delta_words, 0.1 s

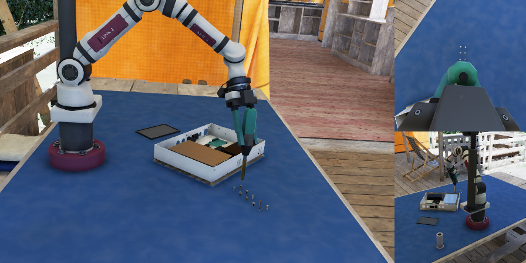R 171 403 1031, 21 89 -41, -88 -1 -47, 34. Camera 557, 3 35 94, 100 -8 0

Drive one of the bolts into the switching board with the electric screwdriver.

R down 1 away 1 tipaway 0 close 34
